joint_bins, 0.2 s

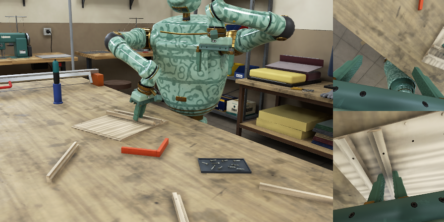R joints 106 1 -112 73 -118 106 -44, 527 -35 30, -5 -31 -95, 99 -14 -1, 19. L joints 128 54 -96 104 -116 123 7, 501 279 252, 0 -1 -100, 0 -100 1, 110. Torso joints 209. Base. Camera 1726 684 439, -87 -42 -26, -44 90 2

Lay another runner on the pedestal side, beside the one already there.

128 128 128 127 128 128 128 1 128 128 128 128 128 128 128 255 128 128 128 128
